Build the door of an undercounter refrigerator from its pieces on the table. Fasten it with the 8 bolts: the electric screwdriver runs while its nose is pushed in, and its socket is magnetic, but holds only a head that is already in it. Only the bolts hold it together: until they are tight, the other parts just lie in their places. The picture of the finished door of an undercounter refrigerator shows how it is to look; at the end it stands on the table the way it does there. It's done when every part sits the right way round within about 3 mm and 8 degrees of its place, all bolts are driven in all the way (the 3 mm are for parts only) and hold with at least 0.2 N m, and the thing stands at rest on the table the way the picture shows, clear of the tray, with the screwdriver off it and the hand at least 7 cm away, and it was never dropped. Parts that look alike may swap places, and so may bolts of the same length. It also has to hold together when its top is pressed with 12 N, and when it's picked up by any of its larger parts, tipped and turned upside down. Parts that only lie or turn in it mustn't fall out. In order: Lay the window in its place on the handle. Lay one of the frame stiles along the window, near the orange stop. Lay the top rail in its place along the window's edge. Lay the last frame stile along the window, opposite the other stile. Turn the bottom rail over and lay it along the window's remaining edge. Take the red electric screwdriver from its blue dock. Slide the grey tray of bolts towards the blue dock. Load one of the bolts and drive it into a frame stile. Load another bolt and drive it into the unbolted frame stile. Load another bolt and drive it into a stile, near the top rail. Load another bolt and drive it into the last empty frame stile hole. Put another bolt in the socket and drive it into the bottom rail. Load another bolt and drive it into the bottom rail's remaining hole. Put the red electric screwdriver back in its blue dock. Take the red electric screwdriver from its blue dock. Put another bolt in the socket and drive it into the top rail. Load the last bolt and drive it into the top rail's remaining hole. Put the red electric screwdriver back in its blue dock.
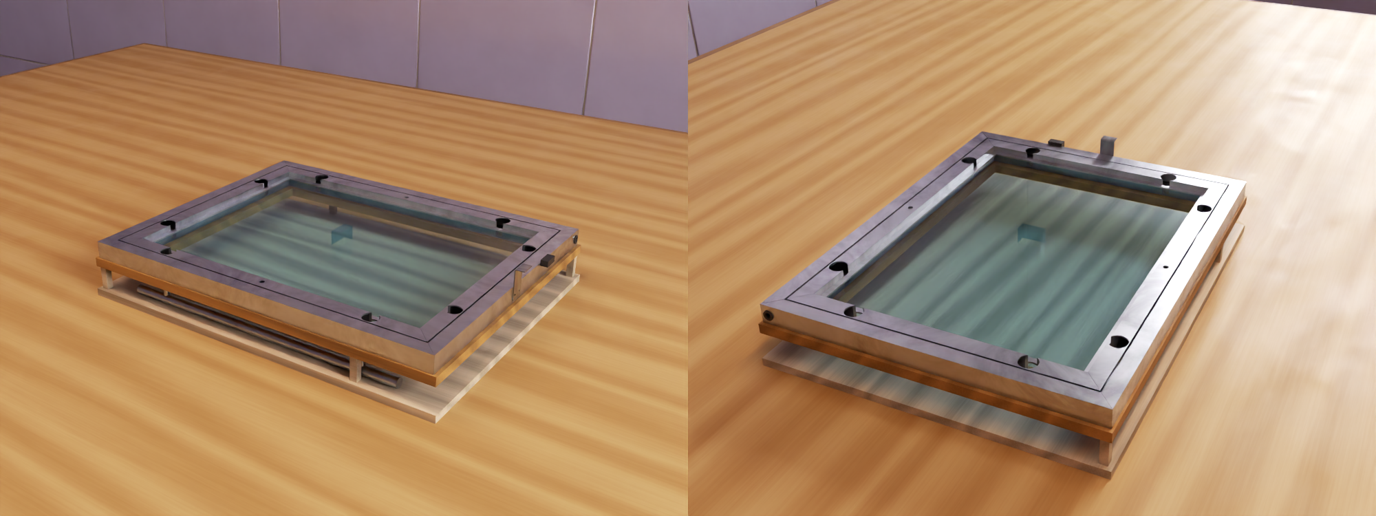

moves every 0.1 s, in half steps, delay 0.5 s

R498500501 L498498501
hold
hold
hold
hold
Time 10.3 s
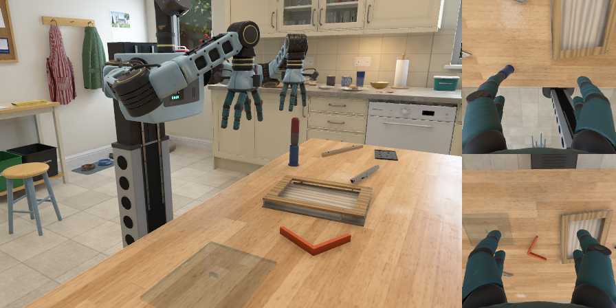C516 R508547487500600501555500584112t519434631i519566631m481566631r481434631e446523457 L558550581499600501447500415112t519566631i519434631m481434631r481566631e540527647

R496498500
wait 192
Rt500502500i500498500m500498500r500502500
R499508489t500512500i500488500m500488500r500512500
R502520472499498498500e482492491
R506540448t500511500i500489500m500489500r500511500e465482484
R508558425498496496500t500511499i500490499m500490499r500510499e453476481
R508572412497496495500t500511500i500489500m500489500r500511500 Le501500497
R507580405496494493500t500511500i500489500m500489500r500511500e457506485 L496500500
R508584403t500512500i500488500m500488500r500512500 Le504512494
R511578399496496493500t500511500i500489500m500489500r500511500e476514492
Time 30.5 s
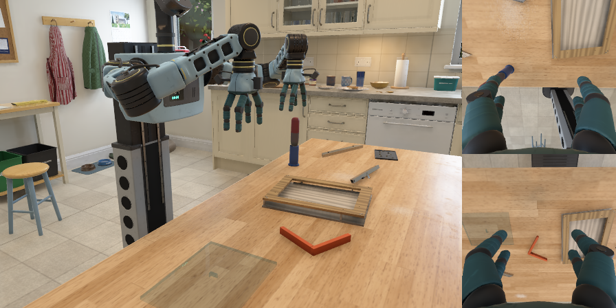C516 R509549485500600500554500584094t519445631i519556632m481556632r481444632e445523457 L558550581499600501447500415112t519566631i519434631m481434631r481566631e540527647

R511580399496496493500t500505500i500490500m500490500r500510500
R511576399495494494500t500504500i500495500m500495500r500505500
R510578402495494494500 L498498501
R510580402495494494500t500510499i500487498m500487498r500513498
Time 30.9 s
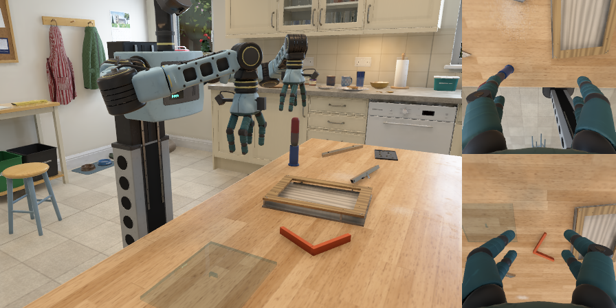C516 R511561470502600500552499585070t519457631i519544631m481544631r481456631e437522454 L558550581499600501447500415112t519566631i519434631m481434631r481566631e540527647

R511580403t500501500i500499500m500499500r500501500
R511580403496496495500
R511568419496496495500
R509552440496496495500
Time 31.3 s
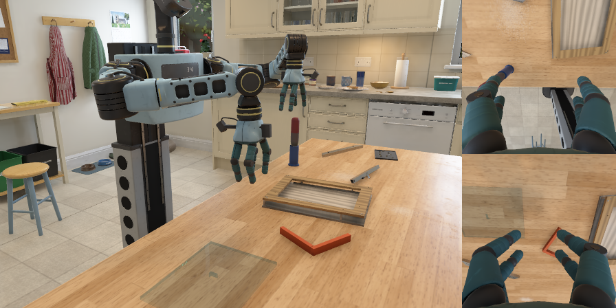C516 R513575453505600499549499587053t519466631i519535631m481535631r481465631e434525453 L558550580499600501447500415112t519566631i519434631m481434631r481566631e541527647

R506530466t500499500i500501500m500501500r500499500
R501514484
hold
hold
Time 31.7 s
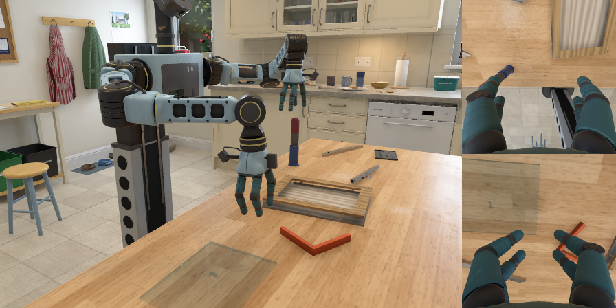C516 R516589436507600498547499588047t519468631i519532631m481532631r481468631e436529454 L558550580499600501447501415112t519566631i519434631m481434631r481566631e541527647

R499498503499500498500
hold
hold
hold
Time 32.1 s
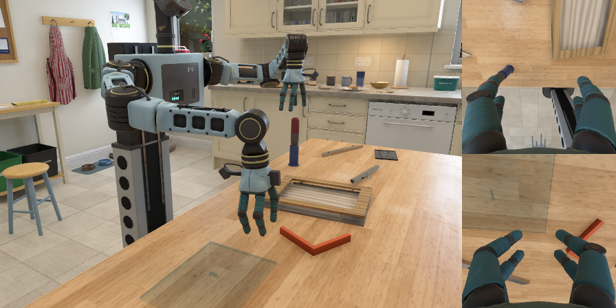C516 R517594430508600497546499589050t519467631i519533631m481533631r481467631e438532455 L558550580499600501447501415112t519566631i519434631m481434631r481566631e541527647

R498500501
B502492492
B505479478
B507469468
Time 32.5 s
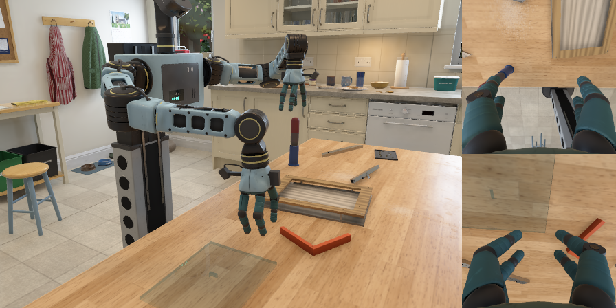C516 R517594430509600496546499589050t519467631i519533631m481533631r481467631e438532455 L558550580499600501447500415112t519566631i519434631m481434631r481566631e541527647

B506470469
B504481481
hold
hold
hold
